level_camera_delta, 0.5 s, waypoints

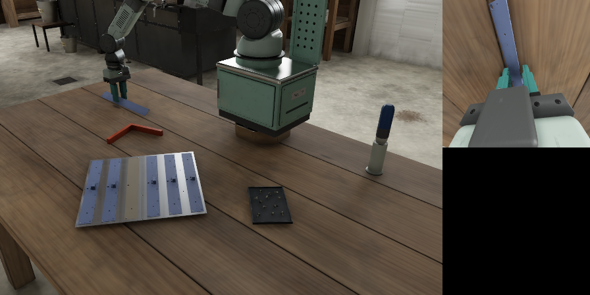R -409 587 1481, 0 100 0, 67 0 74, 28. Camera 609, 0 48 88, 100 0 0

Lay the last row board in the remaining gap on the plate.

R500504500500499500496
